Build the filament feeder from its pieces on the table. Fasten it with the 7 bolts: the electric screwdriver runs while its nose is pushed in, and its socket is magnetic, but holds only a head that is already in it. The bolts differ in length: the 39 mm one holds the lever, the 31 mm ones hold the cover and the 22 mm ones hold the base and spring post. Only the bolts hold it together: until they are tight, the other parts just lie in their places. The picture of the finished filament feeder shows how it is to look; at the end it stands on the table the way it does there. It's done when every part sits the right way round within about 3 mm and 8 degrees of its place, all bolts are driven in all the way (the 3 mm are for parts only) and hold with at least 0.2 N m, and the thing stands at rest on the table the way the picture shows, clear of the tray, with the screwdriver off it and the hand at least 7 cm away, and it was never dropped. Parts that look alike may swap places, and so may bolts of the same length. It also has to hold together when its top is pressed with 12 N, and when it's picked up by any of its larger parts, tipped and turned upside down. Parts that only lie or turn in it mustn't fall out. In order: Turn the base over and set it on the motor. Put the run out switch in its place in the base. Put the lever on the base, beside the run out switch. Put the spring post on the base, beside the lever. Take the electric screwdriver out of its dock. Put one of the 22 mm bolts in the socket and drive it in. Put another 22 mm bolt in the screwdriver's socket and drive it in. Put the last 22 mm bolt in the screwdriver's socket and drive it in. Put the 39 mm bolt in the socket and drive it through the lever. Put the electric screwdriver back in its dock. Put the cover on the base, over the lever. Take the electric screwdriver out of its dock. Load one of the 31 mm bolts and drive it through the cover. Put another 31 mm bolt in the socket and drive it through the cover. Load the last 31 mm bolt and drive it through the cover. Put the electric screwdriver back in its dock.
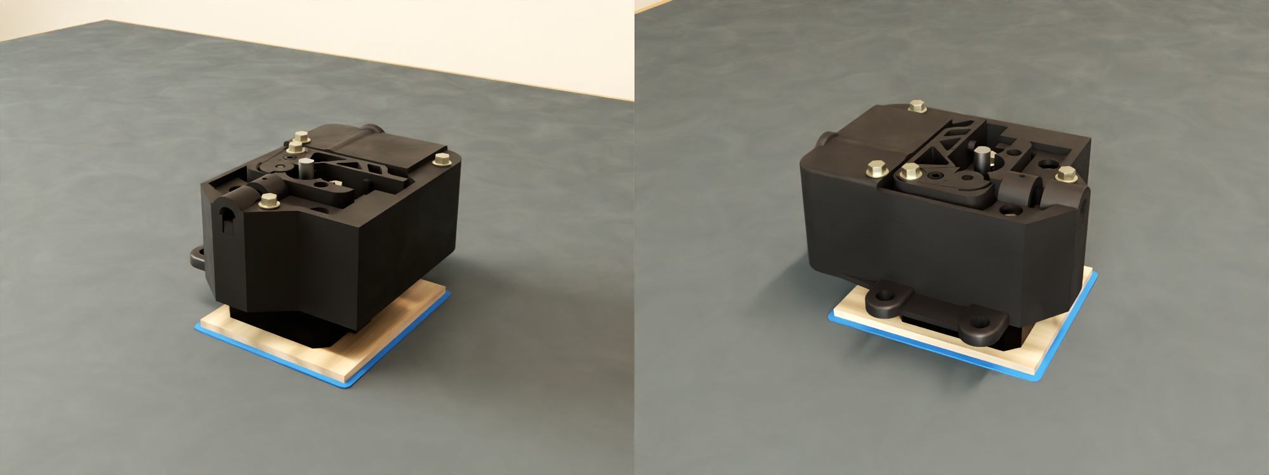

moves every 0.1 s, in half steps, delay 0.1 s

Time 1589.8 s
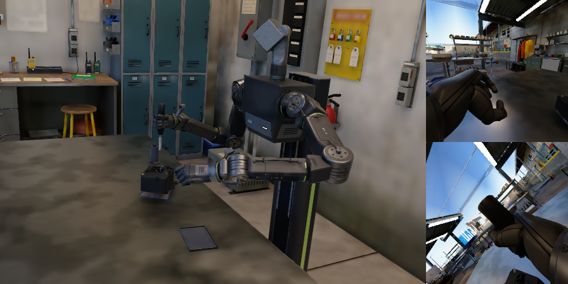C516 R452607679513492401402484489000t531554586i516529561m505527561r493524558l482523557e537639748 L486622556454567558589534531009t515476590i515445591m506463562r492466555l482467550e601597543

R455500625500542500500 L534470439451498496500
R455502625500542500500m500509487e523494510 L532470440451496496500
R457502625500542500500 L532472440452496498500
R458504622501542502500r499511485 L533474437451496496500
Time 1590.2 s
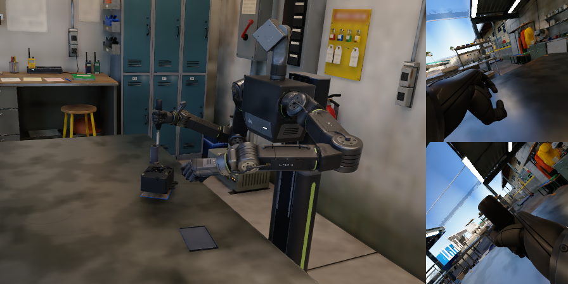C516 R444607700489492401402484512000t531554586i516529561m505527561r493524558l482523557e542638750 L492618545455582536589539522009t515476590i515445591m506463562r492466555l482467550e606588541

R460508615501540502500m499509486 L532474440451498496500
R462516605500536500500 L533476442453498495500
R473528578500528500500 L528478450460498497500
R486540546 L522482459469498497500
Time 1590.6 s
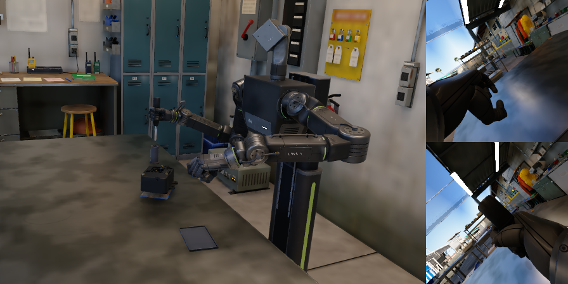C516 R436608719467492406407483534000t531554586i516529561m504528561r493524558l482523557e544638749 L497614534457589511590542512009t515476590i515445591m506463562r492466555l482467550e610581541

R495534519 L516488474480498499500
R500520506 L507494486
L505498496496500500500
hold
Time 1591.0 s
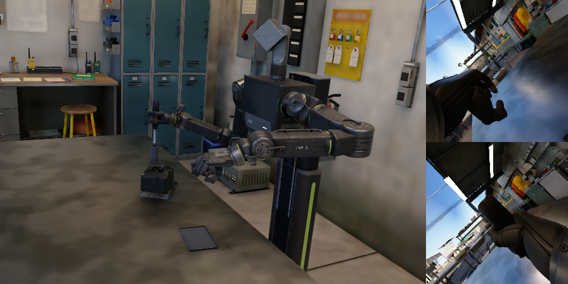C516 R434614725461492408410483540000t531554586i516529561m504528561r493524558l482523557e544640746 L500612528457590498590543507009t515476590i515445591m506463562r492466555l482467550e612578542

L503498501
Rm500509486
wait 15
Rm501509486
hold
hold
Rm500509486
hold
hold
hold
hold
hold
hold
Rt498509494l499512481
Rm499509486
hold
hold
hold
hold
hold
Rm500509486r498511485
hold
hold
Rl499511481
hold
Rr499511485
hold
hold
hold
hold
hold
hold
hold
hold
hold
hold
Rl498511481
R503504501501500497500
R504514500
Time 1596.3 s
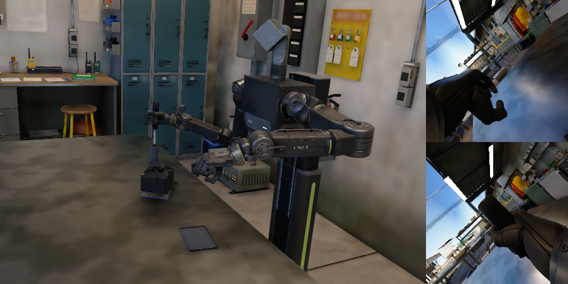C516 R434614725461492408410484540000t531555586i516529561m504528561r493524558l482523557e544640746 L500612528458591497590542506009t515476590i515445591m506463562r492466555l482467550e612578542

R506530500
R506546500e509510479
R506558500m501509486
R504564500502500499500
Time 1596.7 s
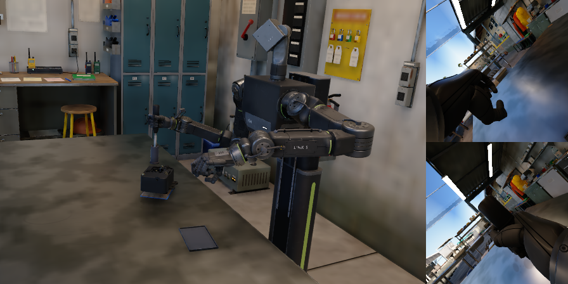C516 R434619725460492409410484540000t531555586i516529561m504528561r493524558l482523557e545641743 L500612528458591497590542506009t515476590i515445591m506463562r492466555l482467550e612578542

R504564500r499511485l499511481
R503558501m500509486
R503544501
R503526501
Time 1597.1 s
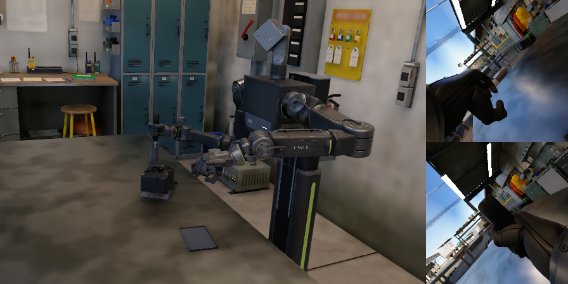C516 R435630725460492409410484541000t531555586i516529561m505528561r493524558l482523557e545644738 L500612528458591497590542506009t515476590i515445591m506463562r492466555l482467550e612578542

hold
hold
Rl500512481
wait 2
R501498502m499509486
hold
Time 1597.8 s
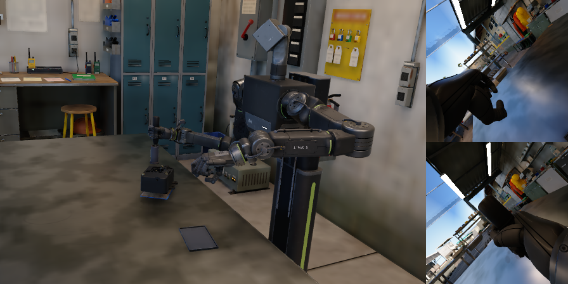C516 R435633725460492409410484540000t531555586i516529561m505528561r493524558l483523557e545645736 L500612528458591497590542506009t515476590i515445591m506463562r492466555l482467550e612578542

hold
Rl498511480
R503502501
R503506501
R501510502
R501512502m500509486
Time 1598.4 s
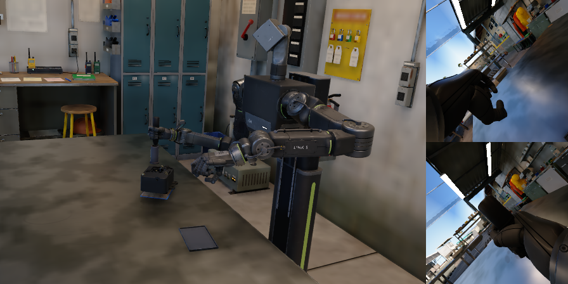C516 R435634725460492409410484540000t531555586i516529561m504528561r493524558l482523557e545645736 L500612528458591497590542506009t515476590i515445591m506463562r492466555l482467550e612578542

R501512502
R501512502
R501510502
R503510501
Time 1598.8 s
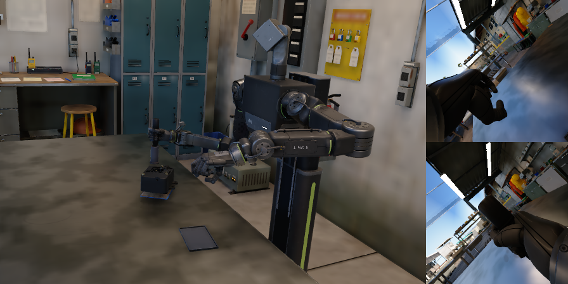C516 R435636725460492409410484540000t531555586i516529561m504528561r493524558l482523557e544645735 L500612528458591497590542506009t515476590i515445591m506463562r492466555l482467550e612578542

R503510501
R502510499
R502508499
hold
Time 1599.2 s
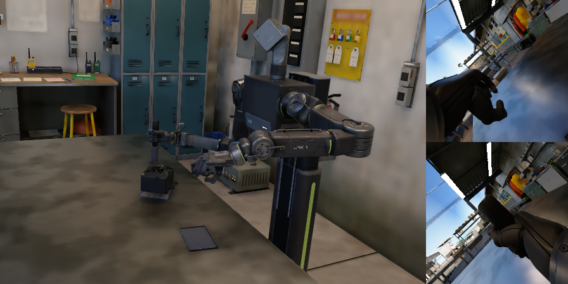C516 R434637725461493408410484540000t531555586i516529561m504528561r493524558l482523557e544645734 L500612528458591497590542506009t515476590i515445591m506463562r492466555l482467550e612578542

hold
hold
Rl499512481
Re495510472
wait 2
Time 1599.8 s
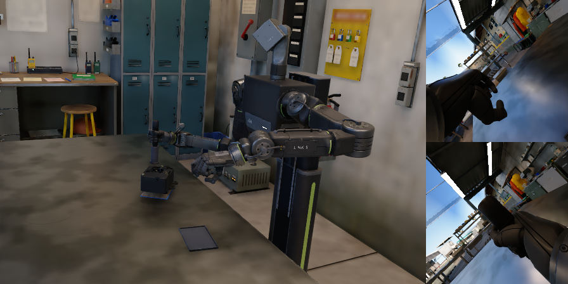C516 R434638725461493408410483540000t531555586i516529561m504528561r493524558l482523557e543646733 L500612528458591497590542506009t515476590i515445591m506463562r492466555l482467550e612578542

Rt498500500i501506493m500504495r499506493l499508489
R504500500497502499500t499498502i501503498m500504496
Rt497487511i501503518m500502506r499504499l500504492
R502500499t493468518i501520538m500519531r499508521l501501503
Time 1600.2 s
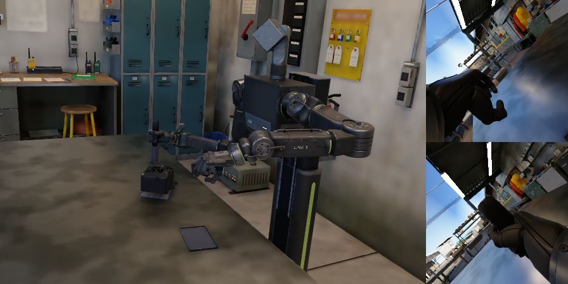C516 R434638726461493408410484540000t530552587i517530563m504529563r492525560l481525559e543646731 L500612528458591497590542506009t515476590i515445591m506463562r492466555l482467550e612578542

Rt487449515i502545541m499541541r497531540l498516525
Rt488457508i502550525m499556533r495560538l495545531
Rt489467499i500540504r499550521l494556520
Rt493483497m500518501l497547500
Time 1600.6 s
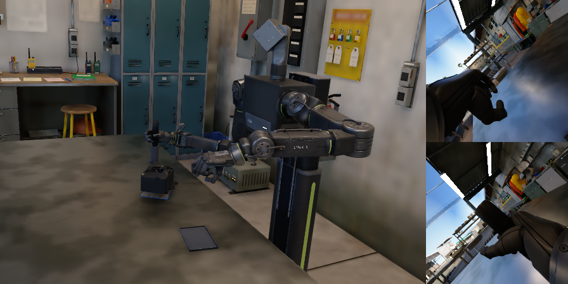C516 R435638726460493409410484540031t522514606i518560606m504555600r490542593l480532576e543646731 L500612528458591497590542506009t515476590i515445591m506463562r492466555l482467550e612578542

Ri499508498m500509499r501513498l501519496
Ri500503499m500505499r500509498l502506497
Rl502502499
hold
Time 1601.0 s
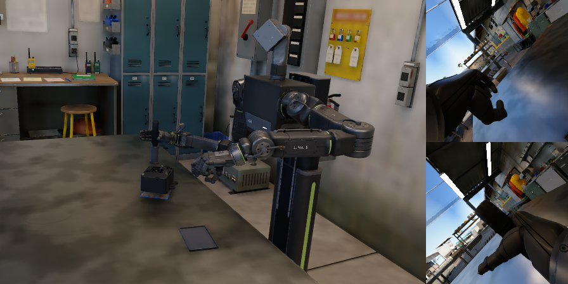C516 R435638726460493409410484541081t513490603i518588605m504588606r490588603l476585587e543646731 L500612528458591497590542506009t515476590i515445591m506463562r492466555l482467550e612578542

Rl500502499
R503500503l500501499
R508502514
R514502531
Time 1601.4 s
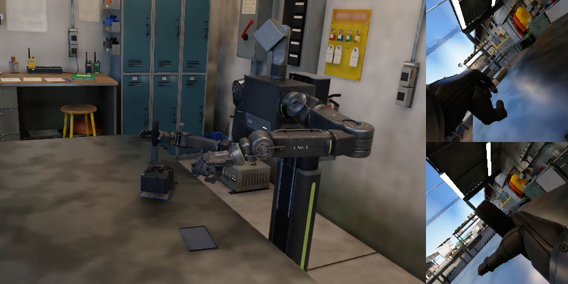C516 R435638726460493409410484540081t513490603i518589604m503589605r489590602l476587586e543646731 L500612528458591497590542506009t515476590i515445591m506463562r492466555l482467550e612578542

R523500547l500499501
R530500565
R536504580l500499501
R538504586l500501499
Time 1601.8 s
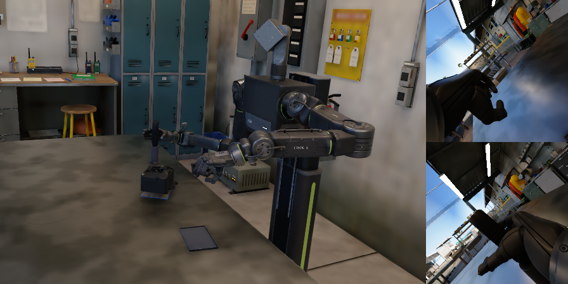C516 R438638734460492409410484541081t513490603i518589604m503589605r489590602l476587586e544646733 L500612528458591497590542506009t515476590i515445591m506463562r492466555l482467550e612578542

R534504579
R526504559
R516502535
hold
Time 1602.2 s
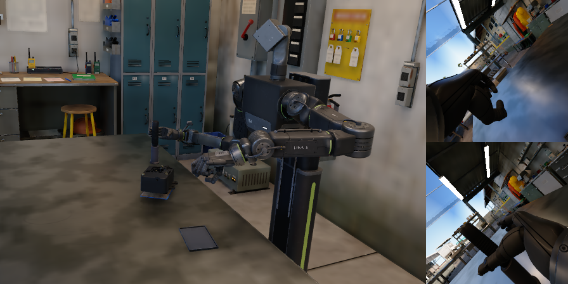C516 R443639746460492409410484541081t513490603i518589604m503589605r489590602l477586587e545644738 L500612528458591497590542506009t515476590i515445591m506463562r492466555l482467550e612578542

hold
hold
hold
hold
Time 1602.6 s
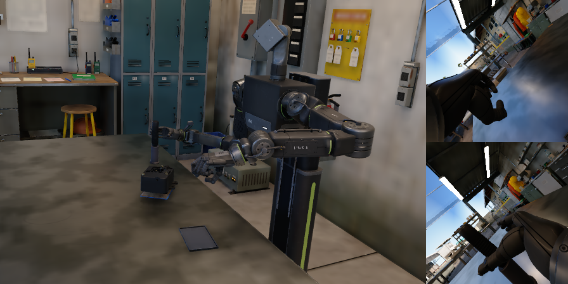C516 R444639747460492409410484541081t513490603i518589604m503589605r489590602l477585587e546643739 L500612528458591497590542506009t515476590i515445591m506463562r492466555l482467550e612578542

hold
hold
hold
hold
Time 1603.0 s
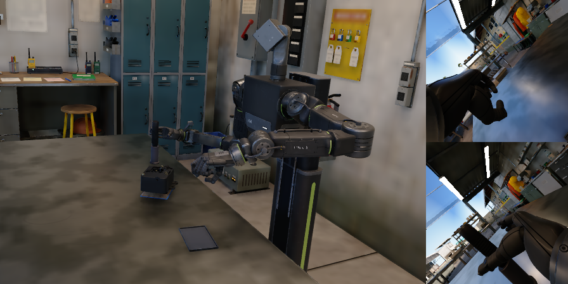C516 R444639747460492409410484541081t513490603i518589604m503589605r489590602l477585587e546644739 L500612528458591497590542506009t515476590i515445591m506463562r492466555l482467550e612578542

done
